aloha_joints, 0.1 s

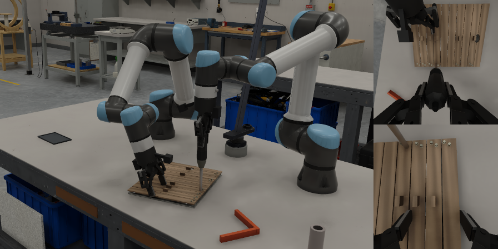R joints 25 35 95 129 69 -84, 545 45 30, -17 30 -94, 94 32 -6, 85. L joints 17 -4 113 109 90 -54, 441 159 216, 1 -1 -100, -95 -32 -1, 35. Camera 1555 1042 698, -72 -62 -29, -66 75 3
[0.305, -0.064, 1.975, 1.909, 1.564, -0.936, 0.41, 0.432, 0.609, 1.665, 2.243, 1.209, -1.462, 1.00]

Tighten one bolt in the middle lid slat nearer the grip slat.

[0.306, -0.062, 1.988, 1.928, 1.566, -0.939, 0.29, 0.432, 0.611, 1.673, 2.259, 1.209, -1.462, 1.00]
